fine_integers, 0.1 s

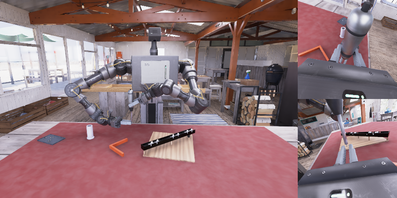R 282 -200 93, 34 94 0, 94 -34 0, 11. L 286 -190 227, -8 -87 -48, -100 9 0, 35. Base. Camera 1359 -188 527, -96 11 -24, 11 99 0
28177,-20014,9339,-14628,-10201,-14596,1137,28617,-19005,22653,14836,-16247,8791,3537,0,0,0

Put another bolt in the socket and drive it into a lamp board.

27547,-21678,9292,-14633,-10195,-14595,1137,28505,-19041,23929,14809,-16227,8810,49,9,6,0
